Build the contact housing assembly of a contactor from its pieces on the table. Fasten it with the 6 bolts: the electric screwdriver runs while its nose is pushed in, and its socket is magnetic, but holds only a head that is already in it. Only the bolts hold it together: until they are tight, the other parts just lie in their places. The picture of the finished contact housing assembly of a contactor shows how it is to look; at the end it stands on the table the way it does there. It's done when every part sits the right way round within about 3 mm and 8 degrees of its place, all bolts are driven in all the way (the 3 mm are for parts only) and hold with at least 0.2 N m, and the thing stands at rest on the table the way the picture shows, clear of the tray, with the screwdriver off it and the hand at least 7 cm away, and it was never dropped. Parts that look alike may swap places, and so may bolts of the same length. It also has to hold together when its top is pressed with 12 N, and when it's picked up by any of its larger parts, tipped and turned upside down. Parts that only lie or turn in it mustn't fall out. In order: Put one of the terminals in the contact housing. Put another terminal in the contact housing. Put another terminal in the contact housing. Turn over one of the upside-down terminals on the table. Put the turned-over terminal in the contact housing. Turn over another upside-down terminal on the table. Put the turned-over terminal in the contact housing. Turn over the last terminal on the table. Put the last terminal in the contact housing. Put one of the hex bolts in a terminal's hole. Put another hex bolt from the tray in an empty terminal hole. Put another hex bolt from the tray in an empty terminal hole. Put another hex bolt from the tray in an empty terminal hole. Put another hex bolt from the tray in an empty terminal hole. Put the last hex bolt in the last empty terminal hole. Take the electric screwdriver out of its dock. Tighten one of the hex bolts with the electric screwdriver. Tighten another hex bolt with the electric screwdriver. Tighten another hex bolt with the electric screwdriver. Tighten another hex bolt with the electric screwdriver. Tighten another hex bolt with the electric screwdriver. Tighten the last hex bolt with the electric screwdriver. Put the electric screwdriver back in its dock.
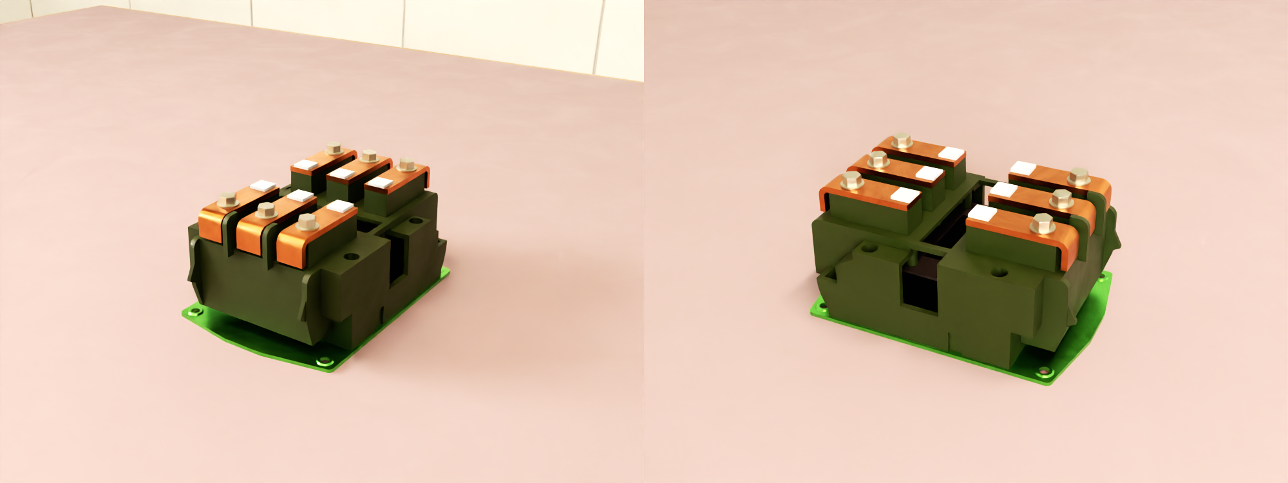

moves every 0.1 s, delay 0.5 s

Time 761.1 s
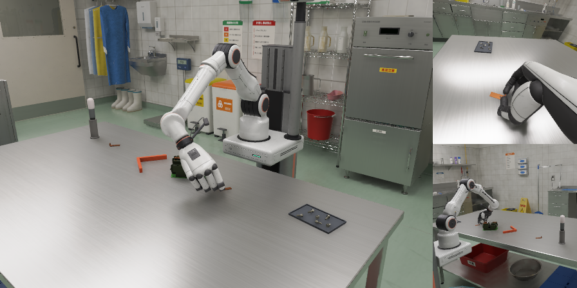C518 R505643554541590514534499406000t524550655i526580657m509562598r486557588l471557579e513534647

R502492505498511522500r500501497l499501498
R501493503499507517500m500502498r499502498
R501495502499505513500
R501496502500504511500m500501499r499502499
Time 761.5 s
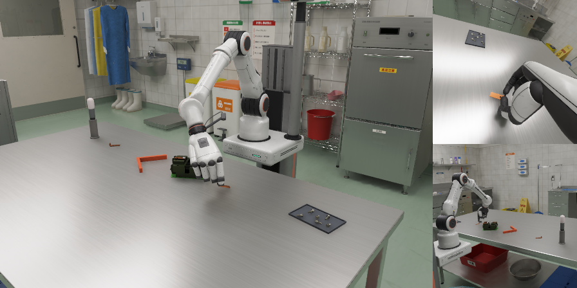C518 R504638555513599504518502402000t524550655i526580657m509562593r486558583l470558574e527519661

R501497502500504510500
R501497502500504509500
R501497502500503508500
R501498502500503508500
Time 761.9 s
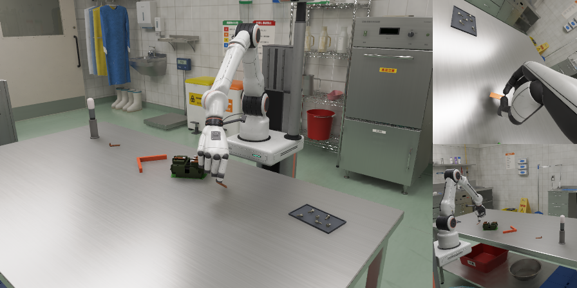C518 R503635556488599502505502400000t524550655i526580657m509564589r485560580l469559572e536514669

R500499502501503508500
R501498501501503507500
R501498501501503507500
R501498502500503507500
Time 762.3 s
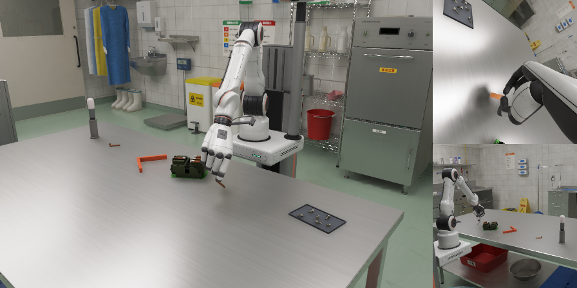C518 R503634557476597502499502400000t524550655i526580657m509564589r485561579l469559572e540513671

R500498502500504509500
R500498502501505512500
R501498501502506514500
R501498501502507515500
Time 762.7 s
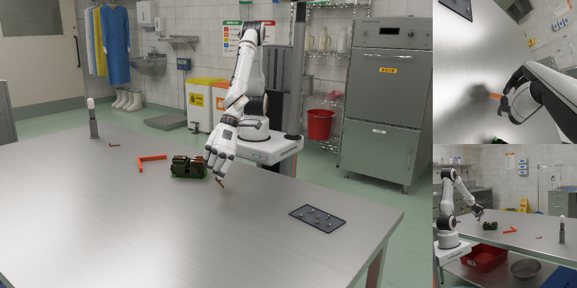C518 R503634557466594505494503400000t524551655i526580657m509564589r485561579l469559572e542513671

R501499502503509518500
R502500502505511521500
R503501502506513522500
R504502502506514521500
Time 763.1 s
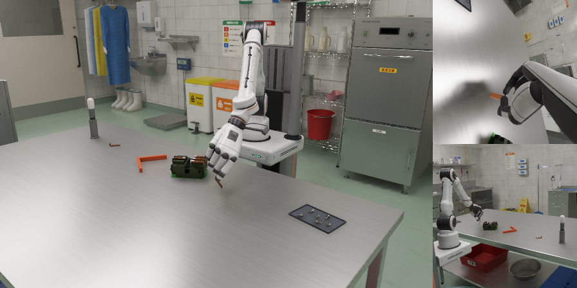C518 R503633558452587509486502401000t524551655i526580657m509564589r485561579l469559572e545513669

R504504502507515519500
R505505502507514516500
R506507501506510513500
R505507501505506509500
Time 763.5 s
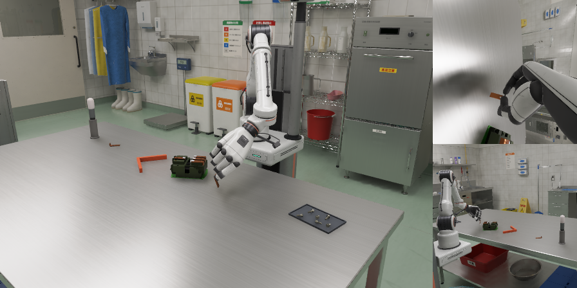C518 R502632559435573520473502404000t524551655i526580657m509564589r485561579l469559572e548516662

R503504501
hold
hold
hold
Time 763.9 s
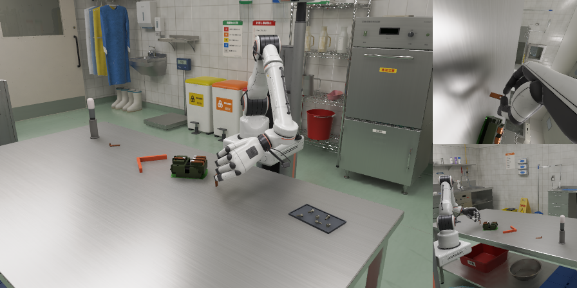C518 R504633560424552540453499412000t524551655i526580657m509564589r485561579l469559572e556528642

Rt502509496i502491495
R502499500t501507497i501493496
R504500499t501505497i501494497
R507501497t501505498i501495498
R508502496t501504498i501496498
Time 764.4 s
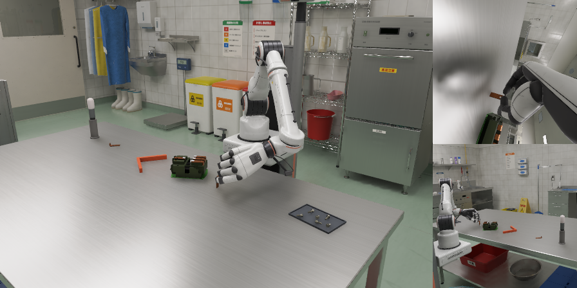C518 R505634560423548543451500413000t524551655i526580657m509564589r485561579l469559572e557531639

R509503496m500500501r500500501l501500501
R508503497t500503499i500497499m500499502
R507502497m500499503r500499502l501499502
R505501498m500499503r500499502l501499502
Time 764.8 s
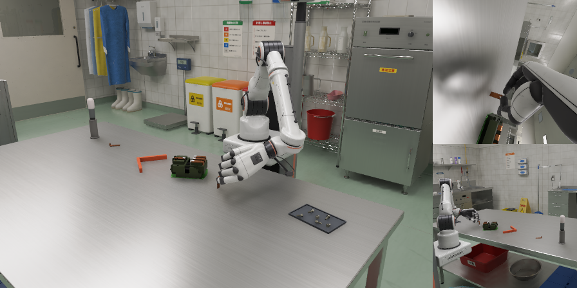C518 R506635559423548543451500413000t525550655i526580657m509564589r485561579l469559572e557531639

R503501499m500500503r500499503l501499503
Rt500502499i500498499m500500502
R500499501t500501500i500499500m500500499r500500499l500500499
Rt500499500i500501500
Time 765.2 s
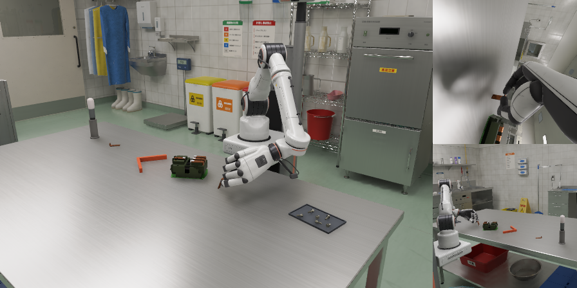C518 R510636557423548543451500413000t525551655i526580657m509563591r485561581l469559573e560534637

Rt500498500
Rt500497500i500503500
Rt500496500i499504500m500500501
Rt500495500i499507500m500500503r500500502l500500502
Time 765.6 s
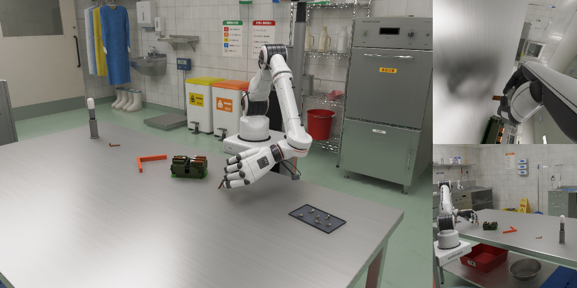C518 R511637556423548543451500413000t525551655i526580657m509563593r485560584l470558576e560534636

Rt500490500i499511499m500499508r500497504l500500504
Rt500492501i499510499m500500508r501496505l500499504
Rt499495500m500500508r501496505
Rt500499500m500500506r500500503l501497505
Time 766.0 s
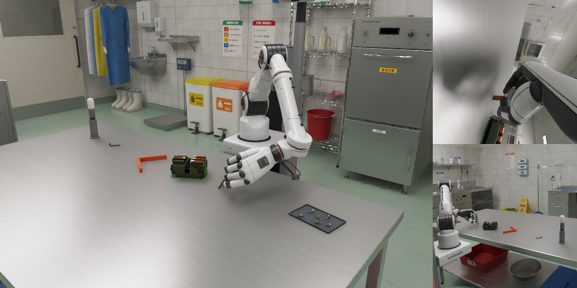C518 R511637556423548543451500413004t524548655i526583658m509563592r486560582l469558574e560534636

Rr500500503
Rr500500503l501499505
Rm500500501r500500503
hold
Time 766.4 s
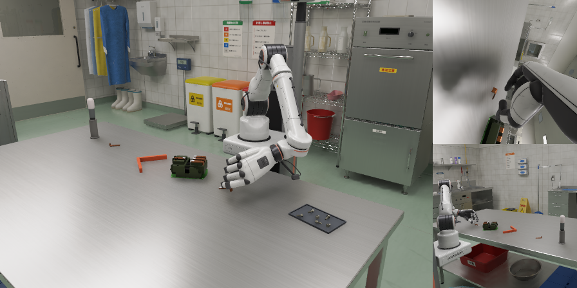C518 R511637556423548543451500413018t524539655i524594657m509562601r486556587l469557578e560534636

Rr500501502l500500501
hold
Rr500501502
hold
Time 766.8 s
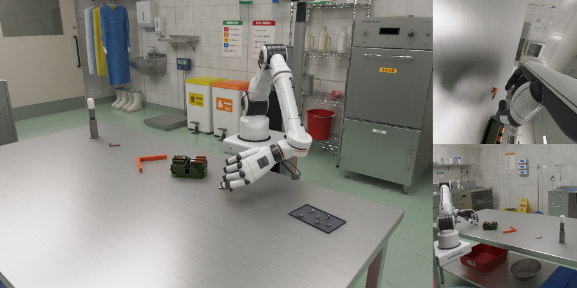C518 R511637556423548543451500413018t524539655i524595657m509562605r486556592l470555584e560534636

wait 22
R500497501
R500495501
R500492501498502499500
R499491501495506498500
R498492500489512496500
R498495500484517494500
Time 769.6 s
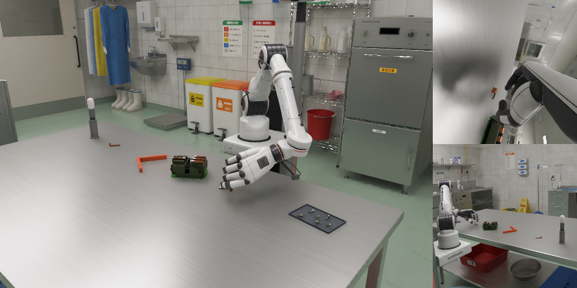C518 R511637556423548543451500413018t524539655i524595657m509562605r486557594l470555585e560534636

R498496500482519493500
R497496501483519493500
R497496501484520494500
R498497501484520494500
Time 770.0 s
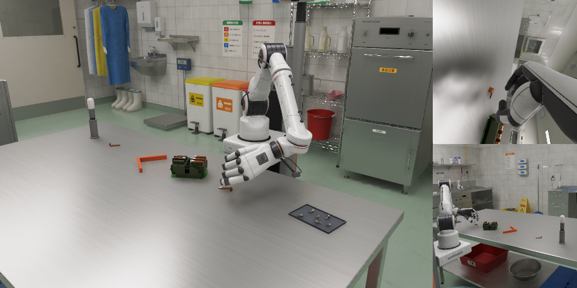C518 R511634556429554546443495418018t524539655i524595657m509562605r486557594l470555585e559533637

R498497501485521494500
R497497502485521495500
R498498502485522495500
R498498502486522495500
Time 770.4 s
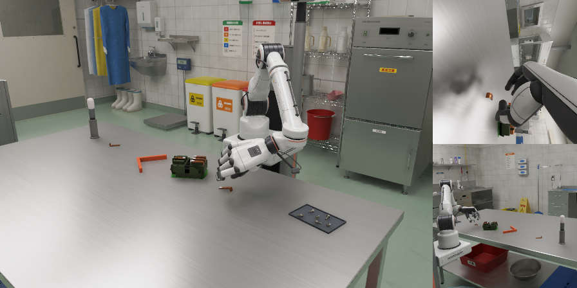C518 R511633556447571547423484438018t524539655i524595657m509562605r486557594l470555585e557534637

R498497502487522495500
R498498502488523496500
R498499502488523496500
R498500503489523496500
